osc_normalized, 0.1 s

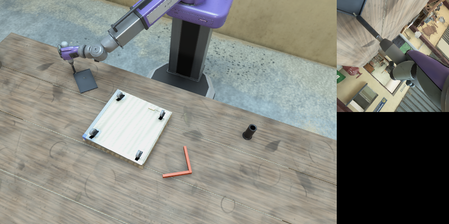R 535 -525 160, -47 -88 -5, 87 -46 -19, 0, tips 35 65 102, 19 32 75, 6 29 74, -8 26 68, -20 27 70. Base. Camera 1275 283 1107, -51 -14 -85, -35 94 5

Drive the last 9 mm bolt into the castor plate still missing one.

[0.000, 0.000, 0.000, 0.000, 0.000, 0.000, 1.00, 0.000, 0.000, 0.000, 0.000, 0.000, 0.000, 0.000, 0.000, 0.000, 0.000, 0.000, 0.000, -0.006, -0.006, 0.006, 0.000, 0.000, 0.000]
